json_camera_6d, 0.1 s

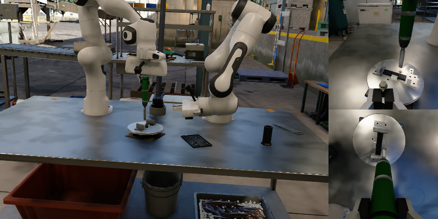R -89 -134 1533, -4 96 27, -94 -13 30, 30. L 50 -6 1505, -100 4 8, 7 -26 96, 3. Camera 1309, 4 -96 -27
{"right": {"position": [-0.089, -0.134, 1.533], "rotation": [-0.328, 0.246, -0.912, -0.944, -0.130, 0.304], "gripper": 0.030}, "left": {"position": [0.050, -0.006, 1.505], "rotation": [-0.062, -0.965, -0.254, 0.069, -0.258, 0.964], "gripper": 0.003}}

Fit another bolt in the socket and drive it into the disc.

{"right": {"position": [-0.060, -0.164, 1.513], "rotation": [-0.328, 0.246, -0.912, -0.944, -0.130, 0.304], "gripper": 0.000}, "left": {"position": [0.050, -0.006, 1.505], "rotation": [-0.063, -0.965, -0.254, 0.069, -0.258, 0.964], "gripper": 0.000}}
